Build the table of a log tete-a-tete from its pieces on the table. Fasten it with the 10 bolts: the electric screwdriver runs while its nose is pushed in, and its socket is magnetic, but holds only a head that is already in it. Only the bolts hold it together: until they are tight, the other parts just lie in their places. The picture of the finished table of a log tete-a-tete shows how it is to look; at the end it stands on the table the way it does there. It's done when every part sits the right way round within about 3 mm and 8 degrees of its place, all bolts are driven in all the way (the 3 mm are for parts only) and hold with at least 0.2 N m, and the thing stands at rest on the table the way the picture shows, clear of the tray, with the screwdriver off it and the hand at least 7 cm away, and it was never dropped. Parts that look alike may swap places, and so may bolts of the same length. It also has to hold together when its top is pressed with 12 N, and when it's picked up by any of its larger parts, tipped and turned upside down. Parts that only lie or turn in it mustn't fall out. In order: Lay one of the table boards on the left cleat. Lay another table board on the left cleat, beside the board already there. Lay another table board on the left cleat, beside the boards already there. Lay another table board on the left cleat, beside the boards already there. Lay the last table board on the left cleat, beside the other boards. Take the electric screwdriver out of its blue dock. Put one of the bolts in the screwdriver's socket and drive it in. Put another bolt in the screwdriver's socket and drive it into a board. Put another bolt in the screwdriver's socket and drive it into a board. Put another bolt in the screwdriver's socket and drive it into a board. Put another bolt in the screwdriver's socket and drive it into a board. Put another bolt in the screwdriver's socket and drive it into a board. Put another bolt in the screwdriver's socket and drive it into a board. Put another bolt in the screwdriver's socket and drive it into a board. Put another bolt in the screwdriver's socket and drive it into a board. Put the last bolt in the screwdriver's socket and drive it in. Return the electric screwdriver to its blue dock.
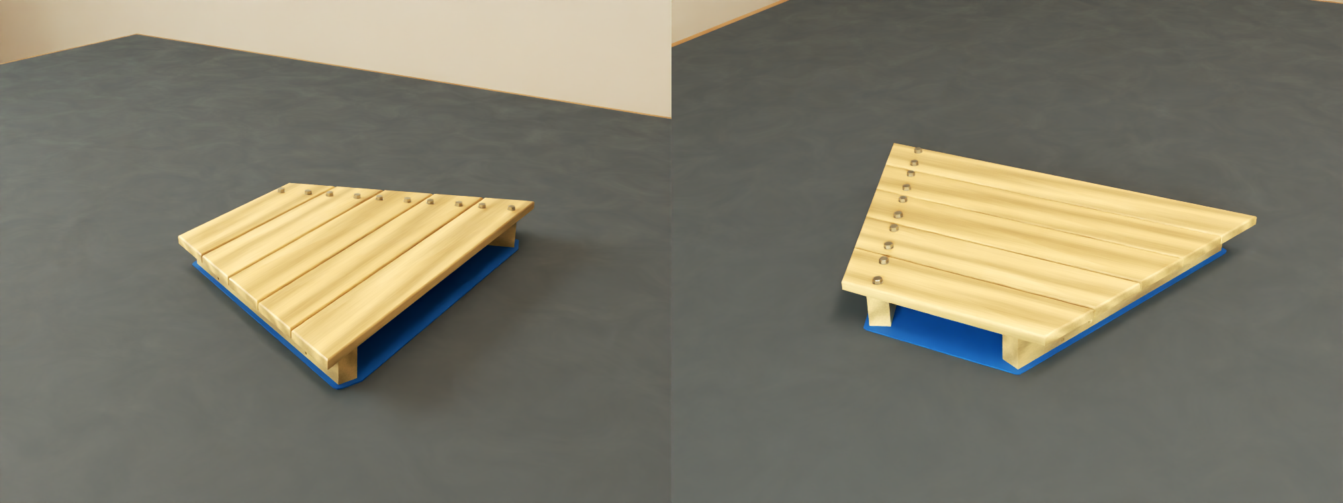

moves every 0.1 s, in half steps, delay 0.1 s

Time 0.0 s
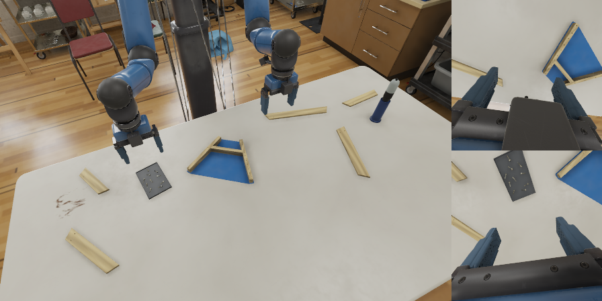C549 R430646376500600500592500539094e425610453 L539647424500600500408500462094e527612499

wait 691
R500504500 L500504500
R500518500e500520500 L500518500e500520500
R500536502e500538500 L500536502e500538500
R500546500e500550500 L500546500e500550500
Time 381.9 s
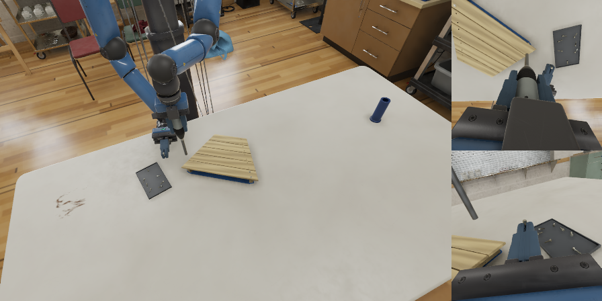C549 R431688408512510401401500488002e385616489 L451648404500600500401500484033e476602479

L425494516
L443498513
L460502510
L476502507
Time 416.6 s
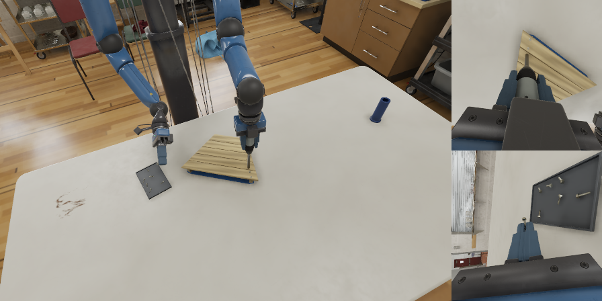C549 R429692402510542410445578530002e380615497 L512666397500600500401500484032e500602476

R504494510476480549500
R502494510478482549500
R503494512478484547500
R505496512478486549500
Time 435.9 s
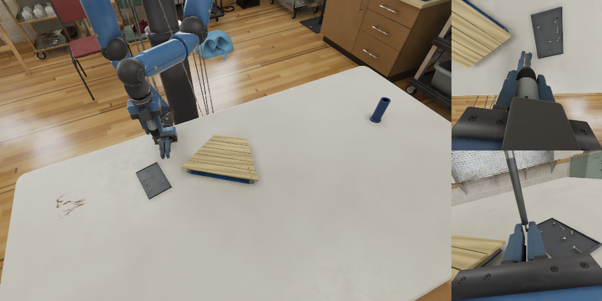C549 R431688408512509401401500488010e386616488 L431652408500600501401501484032e467599478

R493494530504502492500 L502496498
R493494526509504480500 L506494502
R495498514515504469500 L520494501
R496502498520506459500 L544498498
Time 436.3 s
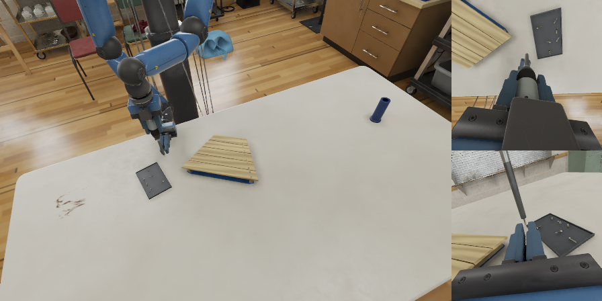C549 R430688414511512401401509490008e380615489 L431652408500600500401500484032e468599478

R498504490522510453500 L568502497
R499506486524512451500 L584502496
R499506486524514451500 L594504496
R497504486524516453500 L596506496
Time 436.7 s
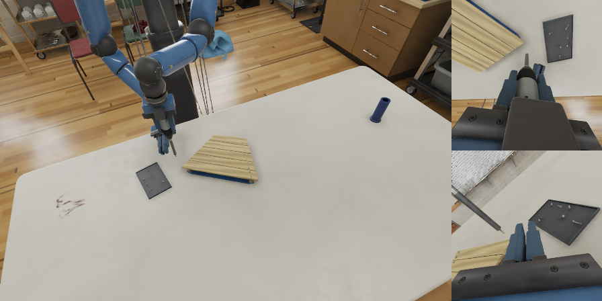C549 R429689412511525404410543501008e375614493 L445652407500600500401500484032e474603480

R497504486524516453500 L596510496
R499506486524518453500 L594510496
R497506488524520453500 L594508496
R497504488524522455500 L594506496
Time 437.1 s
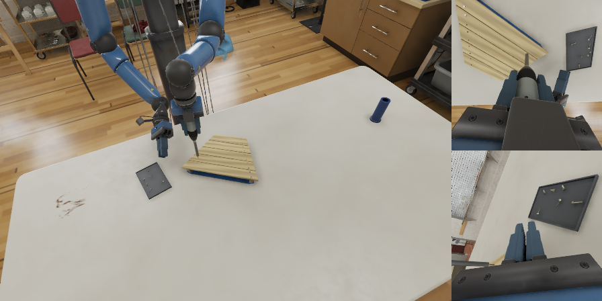C549 R429690409511539409433571522008e374613497 L466654406499600500401499484032e483606483

R497504486524526457500 L596506496
R497504486524528457500 L598502493
R497506486524528457500 L598502493
R497506486524528459500 L596502494
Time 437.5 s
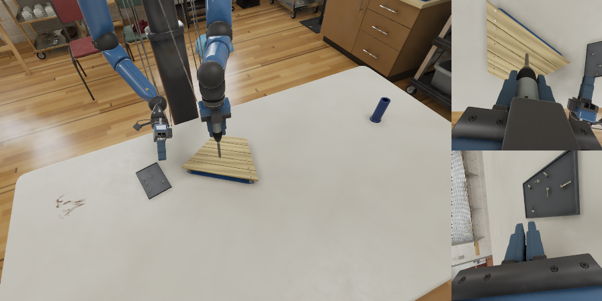C549 R428691406509552415467582547008e375613500 L488656405499600500401499484032e491606484

R497504486524530459500 L588504496
R497504488524534461500 L574508499
R495504488522536463500 L554512499
R497504486522536463500 L528512501
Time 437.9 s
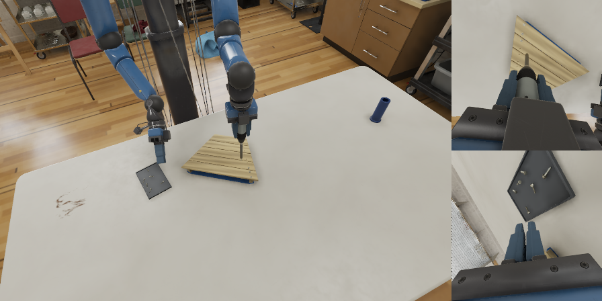C549 R428692403509565424506576565008e379614501 L508658404499600500401499484032e498606483

R497504486522536465500 L510510502
R497504488522538467500 L502506500
R497504488522540467500 L498504500
R497504488523542469500
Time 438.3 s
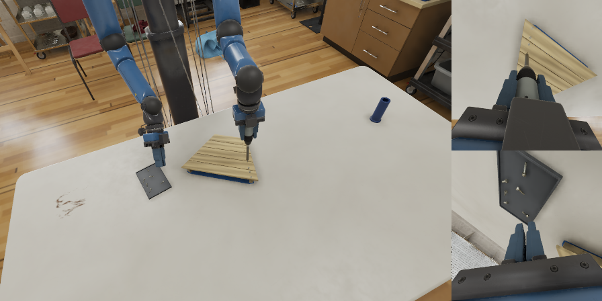C549 R427693399507575434545557569008e383615498 L512660404500600500401500484032e499605482

R497504488523544471500 L500500500
R497502486523544473500
R497504488523544473500
R497504488523546475500
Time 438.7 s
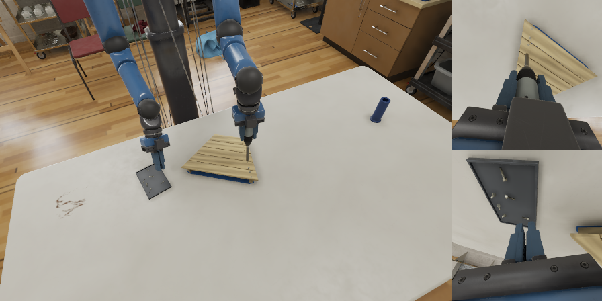C549 R427694396506584446577531556008e387616493 L512661404500600500401500484032e499605482

R495502486521548477500
R495502488521548479500
R498502490521548481500
R497502488521548483500
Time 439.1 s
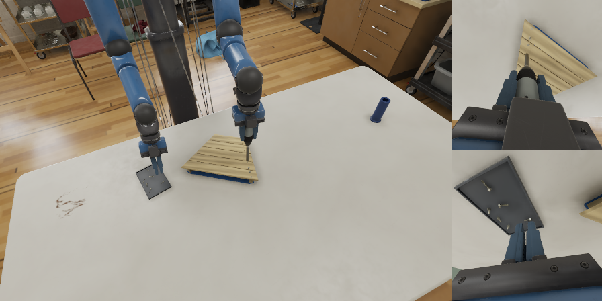C549 R426695394504591459596507527008e391616487 L512661404500600500401500484032e499605482

R495502488521550485500
R496502490519552487500
R496502490520552489500
R495500488520550489500
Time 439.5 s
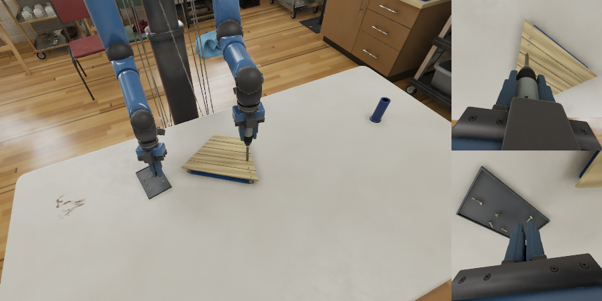C549 R425696391502596473599494488008e395616478 L512661404500600500401500484032e499605482

R495500488520552491500
R495500488520552495500
R497500488520550497500
R498504490518548497500
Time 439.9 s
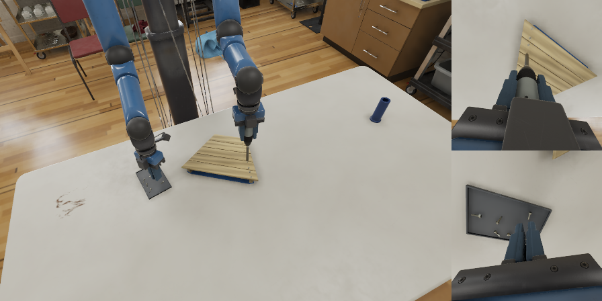C549 R424696388500599487586493449008e398614468 L512661404500600500401500484032e499605482

R498508492514542497500
R498514492510530500500
R498516494506518500500
R498514498502508500500
